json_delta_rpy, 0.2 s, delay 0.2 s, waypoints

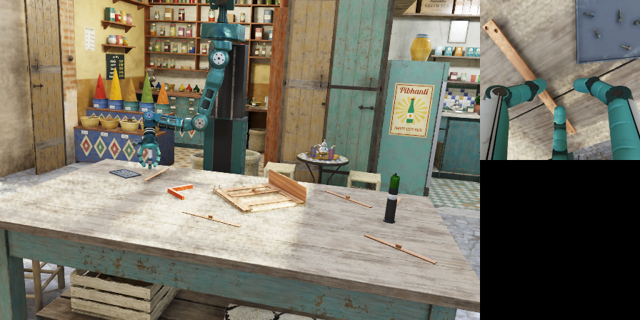R 258 -297 60, 0 0 -100, -88 -48 0, 44, tips 0 -30 153, 26 15 153, -26 15 153. Base. Camera 2163 633 605, -95 -22 -23, -24 97 5

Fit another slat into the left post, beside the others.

{"arm": {"position": {"x": -4.0, "y": 1.8, "z": -33.6}, "rotation": {"roll": 0.2, "pitch": 0.4, "yaw": 0.7}, "grip": 0.30, "index": {"index_x": -0.2, "index_y": 0.6, "index_z": -0.1}, "middle": {"middle_x": -0.2, "middle_y": -0.2, "middle_z": 0.0}}}
